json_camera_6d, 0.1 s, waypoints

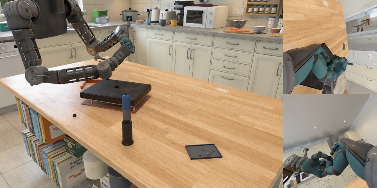R -85 -269 1353, 26 -37 89, 68 -59 -44, 14, tips 17 26 106, 17 68 108, 7 44 73, -10 40 65. L -92 -266 1342, -25 37 -89, -69 -71 -10, 5, tips 17 -33 106, 18 -60 108, 7 -45 65, -10 -42 58. Base. Camera 521, -1 -92 -38
{"right": {"position": [-0.085, -0.269, 1.353], "rotation": [-0.685, -0.722, -0.098, 0.681, -0.587, -0.437], "gripper": 0.014, "thumb": [0.017, 0.026, 0.106], "index": [0.017, 0.068, 0.108], "middle": [0.007, 0.044, 0.073], "ring": [-0.010, 0.040, 0.065]}, "left": {"position": [-0.092, -0.266, 1.342], "rotation": [0.676, -0.594, -0.436, -0.693, -0.714, -0.103], "gripper": 0.005, "thumb": [0.017, -0.033, 0.106], "index": [0.018, -0.060, 0.108], "middle": [0.007, -0.045, 0.065], "ring": [-0.010, -0.042, 0.058]}, "base": [0.000, 0.000, 0.000]}

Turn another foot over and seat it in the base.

{"right": {"position": [-0.091, -0.264, 1.334], "rotation": [-0.676, -0.731, -0.092, 0.687, -0.581, -0.436], "gripper": 0.017, "thumb": [0.017, 0.025, 0.106], "index": [0.017, 0.068, 0.108], "middle": [0.007, 0.043, 0.073], "ring": [-0.010, 0.041, 0.066]}, "left": {"position": [-0.092, -0.266, 1.342], "rotation": [0.675, -0.592, -0.439, -0.693, -0.714, -0.103], "gripper": 0.001, "thumb": [0.018, -0.034, 0.105], "index": [0.019, -0.056, 0.106], "middle": [0.007, -0.045, 0.065], "ring": [-0.010, -0.042, 0.057]}, "base": [0.000, 0.000, 0.000]}
